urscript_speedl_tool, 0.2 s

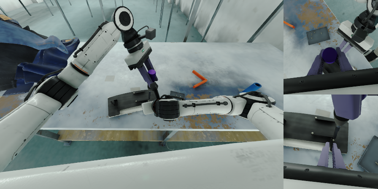R 46 480 283, -15 82 55, 97 1 24, 11. L 55 330 314, 46 87 -20, -41 0 -91, 37. Base. Head -6 54. Camera 527, 0 81 59, 100 0 0

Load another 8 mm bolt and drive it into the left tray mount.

speedl(in_tool([-0.003, 0.064, -0.088, 0.07, -0.22, -0.32]), a=5) # right
rq_move(233) # right
speedl(in_tool([0.000, 0.000, 0.000, 0.00, 0.00, 0.00]), a=5) # left
rq_move(253) # left
set_base([0.000, 0.000, 0.00])
set_head([0.00, 0.00])
